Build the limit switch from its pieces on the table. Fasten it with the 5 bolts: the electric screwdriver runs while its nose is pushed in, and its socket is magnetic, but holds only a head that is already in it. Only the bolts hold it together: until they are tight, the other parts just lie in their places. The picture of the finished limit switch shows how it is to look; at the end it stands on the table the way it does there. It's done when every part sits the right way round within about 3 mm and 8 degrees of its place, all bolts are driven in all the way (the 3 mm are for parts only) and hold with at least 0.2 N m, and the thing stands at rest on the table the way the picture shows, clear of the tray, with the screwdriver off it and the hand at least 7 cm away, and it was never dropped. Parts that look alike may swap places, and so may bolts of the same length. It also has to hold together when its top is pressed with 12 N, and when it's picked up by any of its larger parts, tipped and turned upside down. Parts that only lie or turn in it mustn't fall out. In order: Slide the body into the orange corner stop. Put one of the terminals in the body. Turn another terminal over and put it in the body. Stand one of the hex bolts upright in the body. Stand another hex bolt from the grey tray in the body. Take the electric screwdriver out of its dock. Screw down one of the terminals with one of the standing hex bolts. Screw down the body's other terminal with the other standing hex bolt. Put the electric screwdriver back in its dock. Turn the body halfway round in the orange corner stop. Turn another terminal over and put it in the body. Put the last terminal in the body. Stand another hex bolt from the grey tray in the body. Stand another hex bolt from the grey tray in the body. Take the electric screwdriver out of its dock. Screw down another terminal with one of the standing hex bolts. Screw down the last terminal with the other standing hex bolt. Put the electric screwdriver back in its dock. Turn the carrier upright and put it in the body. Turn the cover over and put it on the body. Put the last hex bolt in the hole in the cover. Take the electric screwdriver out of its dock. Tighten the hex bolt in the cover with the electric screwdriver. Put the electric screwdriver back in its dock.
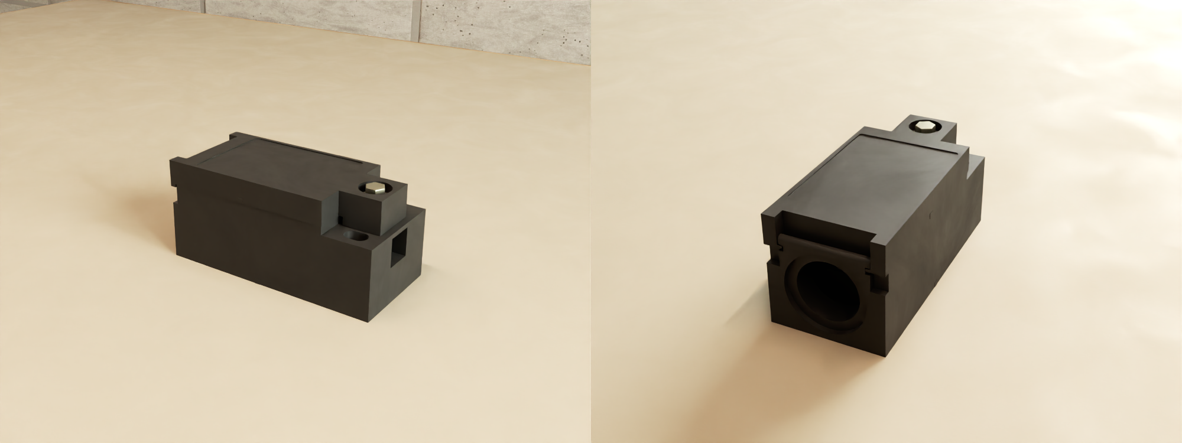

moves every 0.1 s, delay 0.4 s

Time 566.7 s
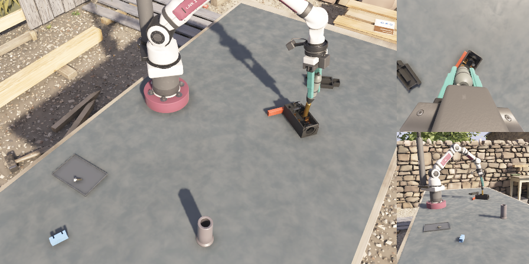C547 R601686467516597483430498428030

hold
hold
hold
hold
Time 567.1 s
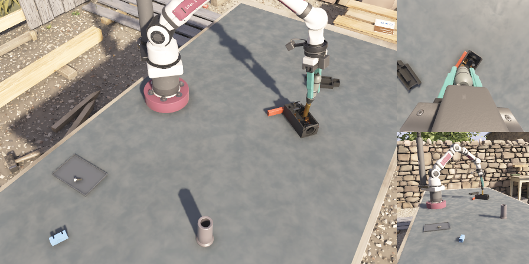C547 R601686467516597483430499428030

hold
hold
hold
hold
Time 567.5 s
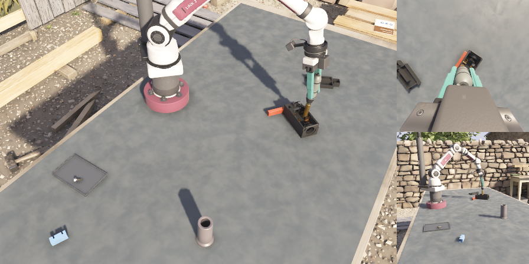C547 R601686467516597483430499428030

hold
hold
hold
hold
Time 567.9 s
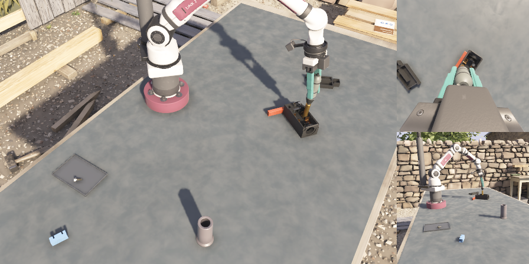C547 R601687467516597483430499428030

hold
hold
hold
hold
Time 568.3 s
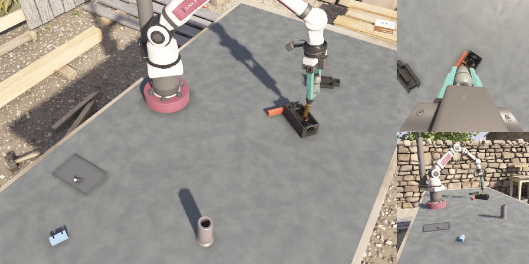C547 R601687467516597483430499428030

hold
hold
hold
hold
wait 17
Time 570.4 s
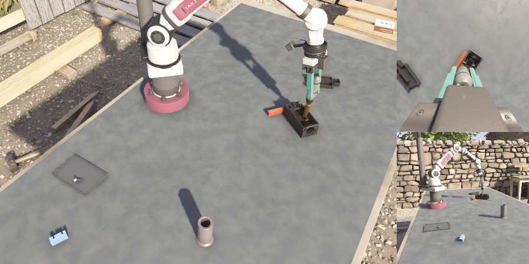C547 R601687467516597483430499428030

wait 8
R500503500
R500499500
R501498500
R501499500501500500500
R501499501
R501499502502500499500
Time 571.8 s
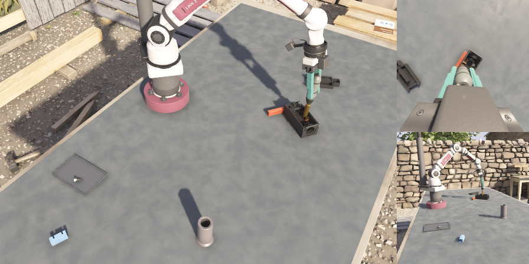C547 R601686467516597483430499428030

R502500502
hold
hold
hold
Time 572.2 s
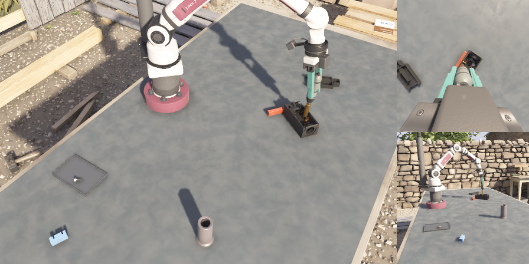C547 R601686467515597483430498428030

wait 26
R503500503502500498500
R504500503503500497500
R504499503
hold
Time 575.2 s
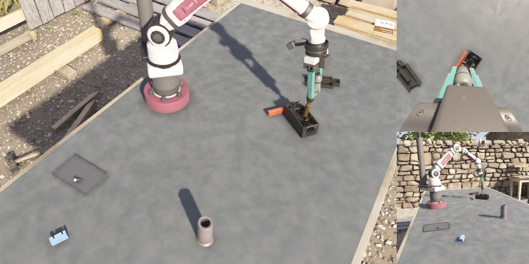C547 R601686467515597483430498428030

R503498503
hold
R503497503
R503496503
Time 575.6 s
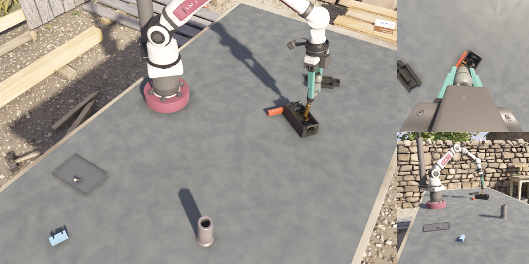C547 R602686467515597483431498428030

hold
R503495503
R502496502502500497500
R501496501502500498500
hold
R500497500501500499500
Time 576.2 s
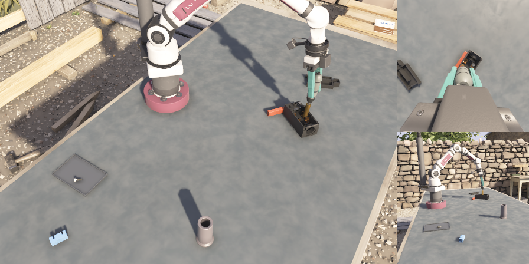C547 R602685467515597483431498428030

hold
R500497500
R500497499
R500497499
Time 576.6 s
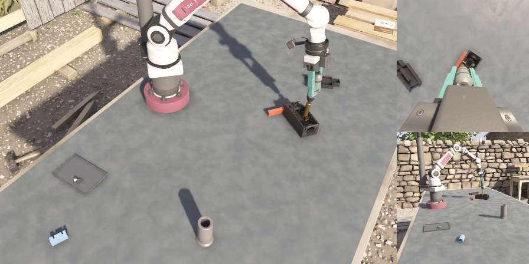C547 R601685467515597483431498428030

R500497500
hold
hold
hold
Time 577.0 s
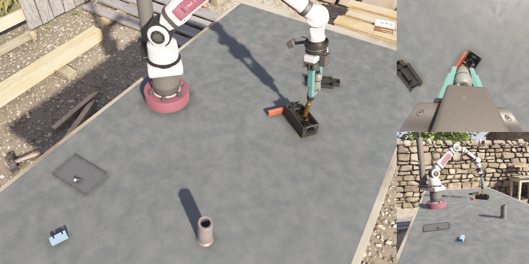C547 R601684467516597483431499428030

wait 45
R500498500
R500494500
R500489501
R499484505
R497482512
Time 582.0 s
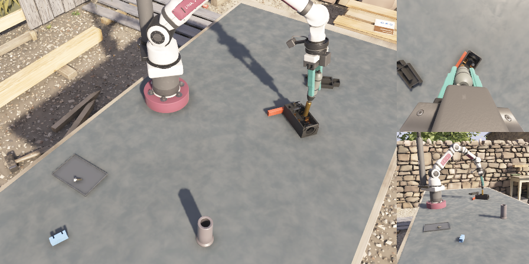C547 R601683467516597483431499428030

R494487520
R492493525
R493497522
R495499515
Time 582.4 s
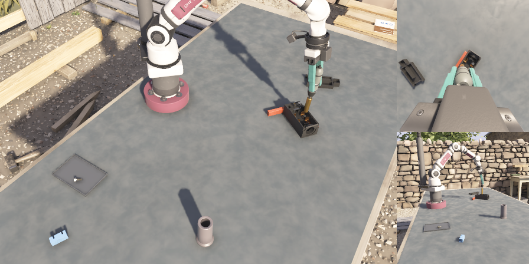C547 R601678469516597483431499428030

hold
hold
hold
hold
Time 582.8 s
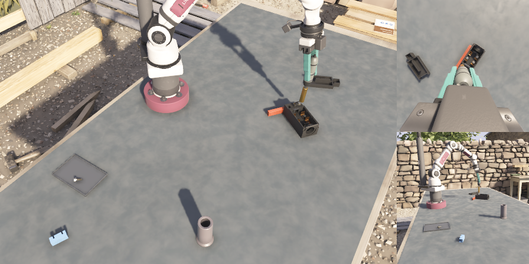C547 R598676478517597483431499428030

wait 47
R500500501
R499503501
R499506500
R500507500
R500506500
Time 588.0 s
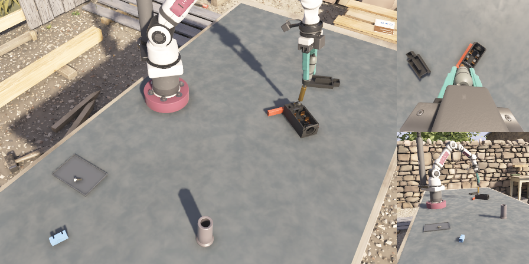C547 R598676479516597484431499428030

R500504500
R500503500
R499502500
R499504500
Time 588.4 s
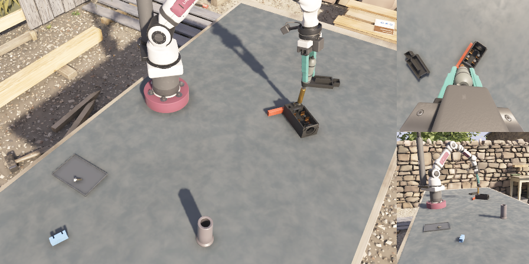C547 R598678479516597484431499428030

R500505500
R500505500
hold
hold
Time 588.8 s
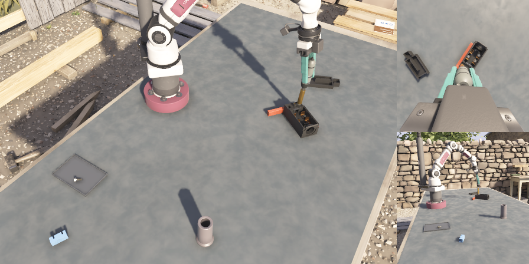C547 R598679479517597483431500428030

hold
hold
R500502500
hold
hold
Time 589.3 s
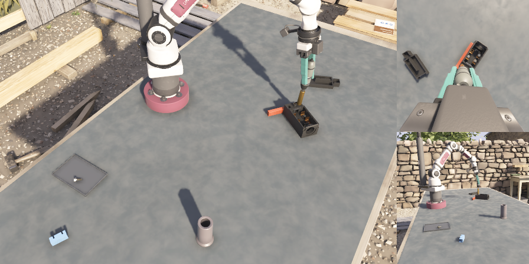C547 R598681479516597484431499428030

R500501500
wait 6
R500498500
R500493500
R501485497
R502480493
R505483485
R507490476
R509496470
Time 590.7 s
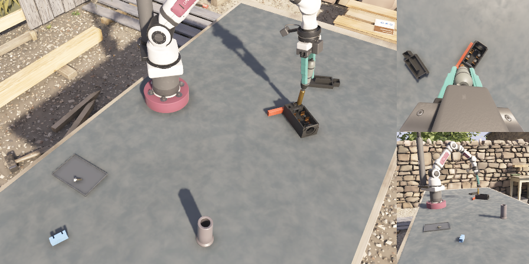C547 R598680479516597484431499428030

R510499467
R508504472
R506508479
R503509489
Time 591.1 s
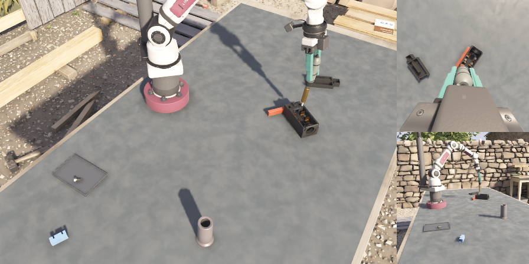C547 R599673473516597484431499428030

R501509496
R500505500
hold
hold
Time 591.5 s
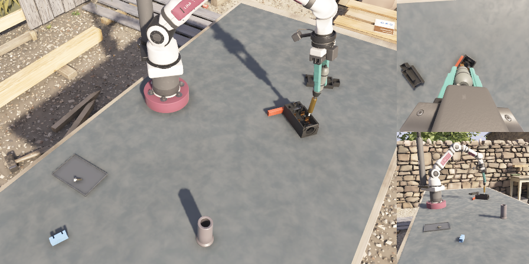C547 R603675461516597484431499428030

R500499500
hold
hold
hold
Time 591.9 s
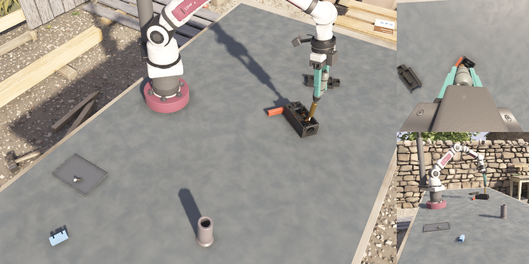C547 R603678460516597483431499428030

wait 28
R500500500
R500504500500500499500
R499509500
R499507500500500499500
R499503500
hold
R500499500
hold
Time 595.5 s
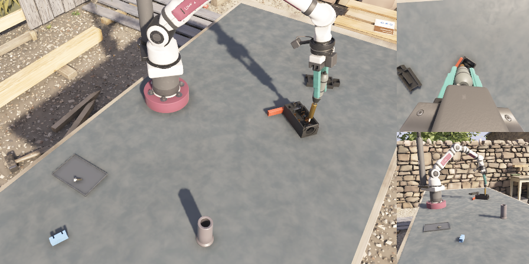C547 R603680460517597483431500428030

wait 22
R500500500
R500501500
R500502500
R500502500
hold
R500501501
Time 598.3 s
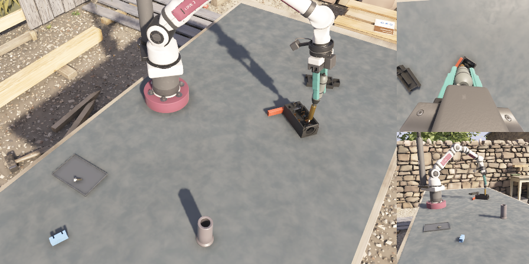C547 R603681460518597483431500428030

R500502501
R500504500
R500505500
R500505500
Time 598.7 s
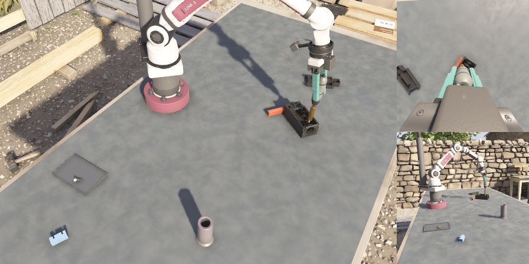C547 R603682460518597483431500428030

hold
R499500500
hold
R500499499
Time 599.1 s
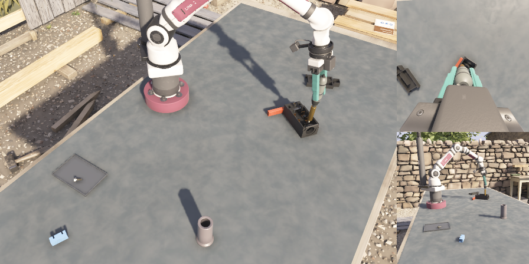C547 R603682460518597483431500428030

hold
R500499500
R500499501
hold
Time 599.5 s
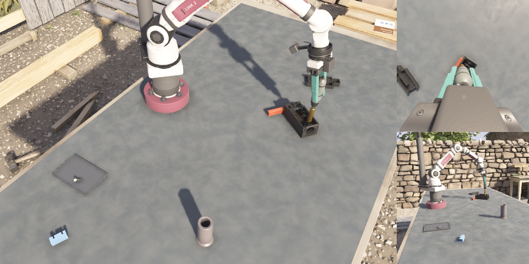C547 R603684460518597483431500428030

hold
hold
hold
hold
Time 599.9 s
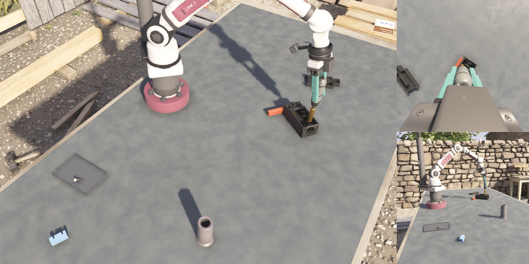C547 R603683460518597483431500428030

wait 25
R500500500
R500502500
R500503500
R500503500
R501504500500500501500
R501506501
R501506501499500501500
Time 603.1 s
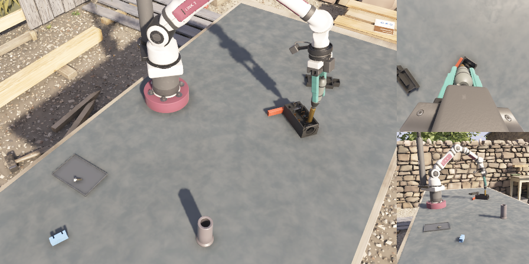C547 R603684460518597483431500428030

hold
R500505500
hold
hold
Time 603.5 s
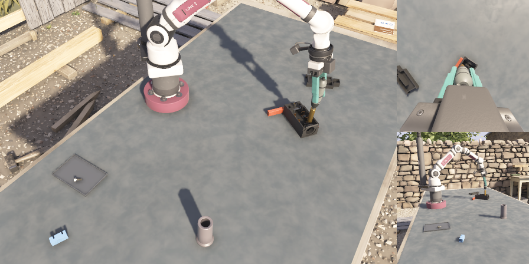C547 R603685460517597483431500428030

R500505499
hold
R500505500
R500505500
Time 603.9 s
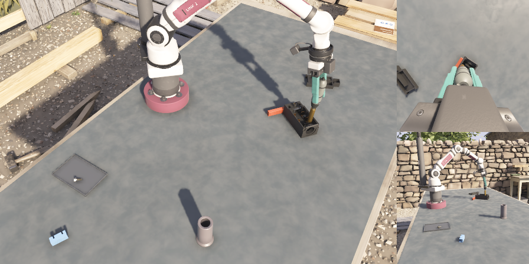C547 R603685460516597483431499428030

R500506500
hold
hold
R500506499
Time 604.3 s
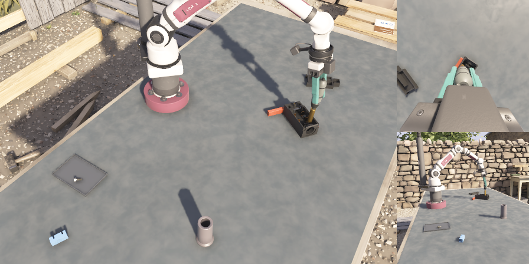C547 R603686460516597483431499428030

hold
R500507500
hold
hold
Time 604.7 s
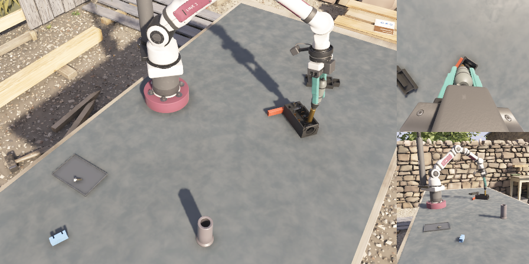C547 R604686460516597483431499428030

R500507499
hold
R500507500
R500507500
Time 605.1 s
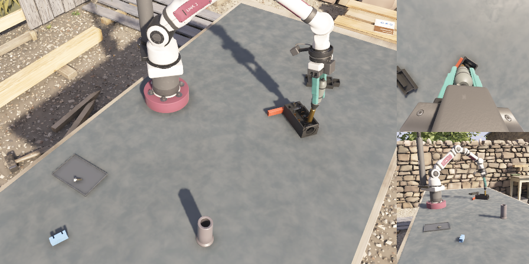C547 R604686460516597482431498428030

hold
hold
hold
hold
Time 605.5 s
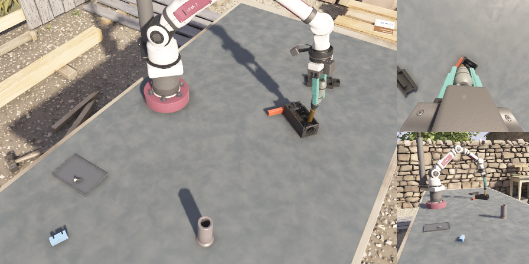C547 R604686460516597483431499428030

hold
hold
hold
hold
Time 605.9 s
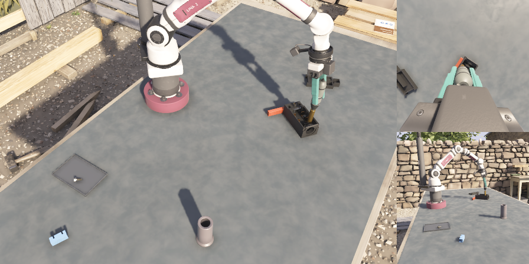C547 R604687460516597483431499428030

hold
R499506500500501500500
hold
hold
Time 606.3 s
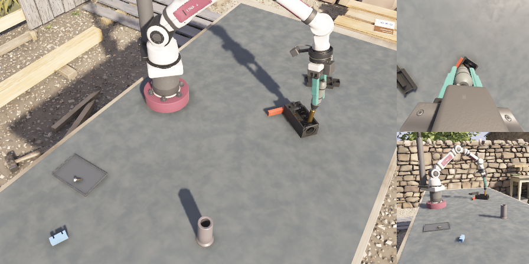C547 R604687460516597483431499427030

hold
hold
hold
hold
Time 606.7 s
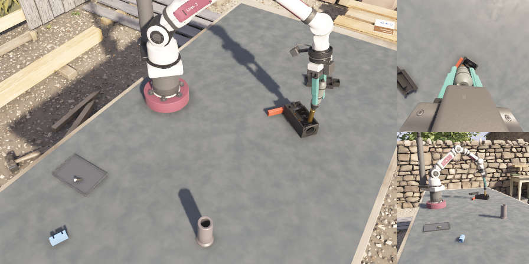C547 R603687460516597482430499428030

hold
hold
hold
hold
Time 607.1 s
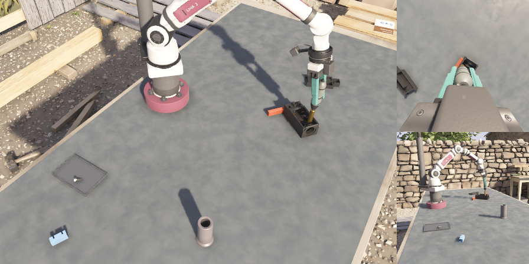C547 R603687460516597482430499428030

hold
hold
hold
hold
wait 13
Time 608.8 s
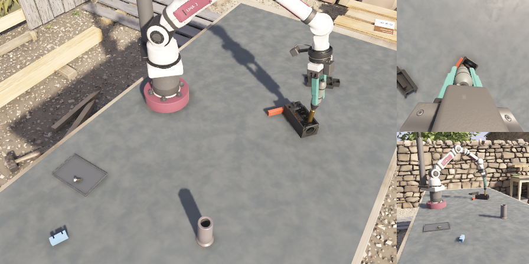C547 R603687460516597482430499428030

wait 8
R500505499
R500502499
R500499500
R501498500
R501498501501500500500
R502499501
R502499502502500499500
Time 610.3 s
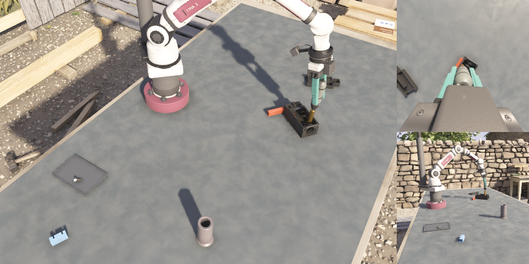C547 R604686460516597483430499428030

R502500502
R502500502502500498500
hold
hold
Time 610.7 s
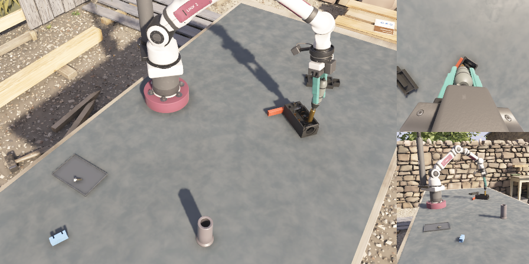C547 R604686460515597483430498428030

hold
hold
hold
hold
hold
hold
hold
R502500502
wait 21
R503500503503500497500
R505500503
hold
R505499503503500496500
R504498503
R504497503
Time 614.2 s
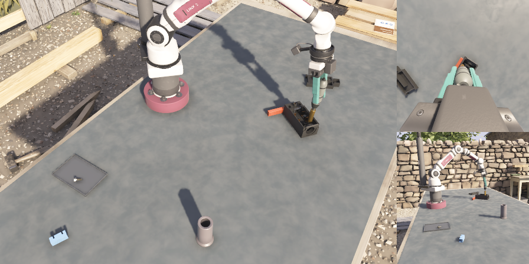C547 R604686460515597483431498428030

hold
R504496503
R504495503
hold
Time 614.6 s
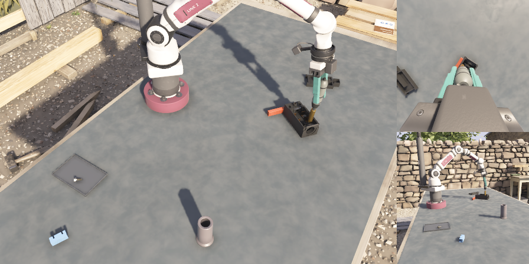C547 R604686460514597482431497428030

R503495502
R502496501502500497500
R501496501
R501497500501500498500
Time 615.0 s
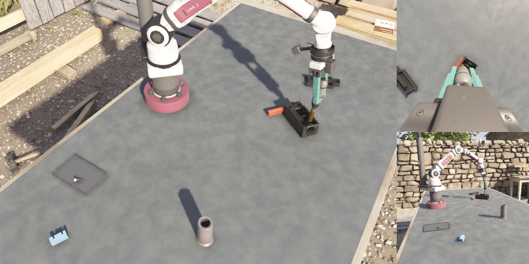C547 R604685460515597482431497428030

R500497500501500499500
hold
R500497499
hold
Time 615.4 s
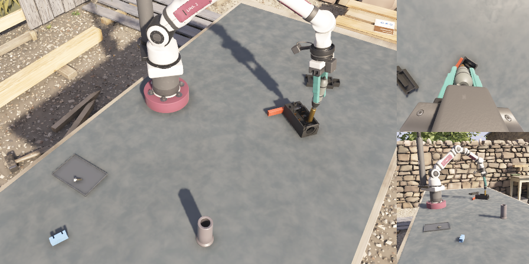C547 R604685460516597482431498428030

hold
R500499500
hold
hold
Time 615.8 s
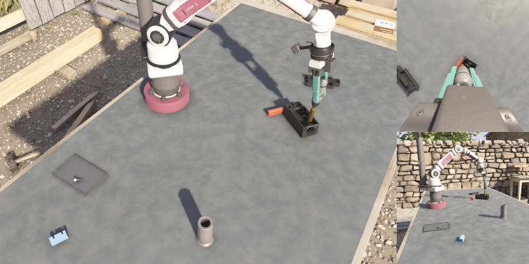C547 R604684460516597483431499428030

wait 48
R500495500
R501489500
R500483496500501500500
R498479491499502500500
R495479481499504500500
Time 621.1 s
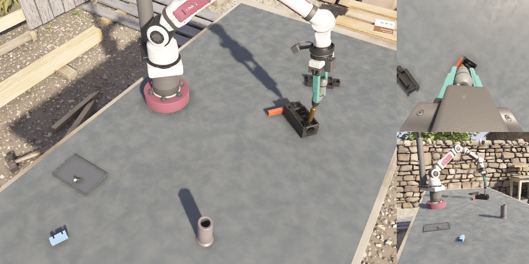C547 R604684460516597483431499428030

R493481471500505500500
R491485460500507500500
R488490453500509500500
R485494450499510500500
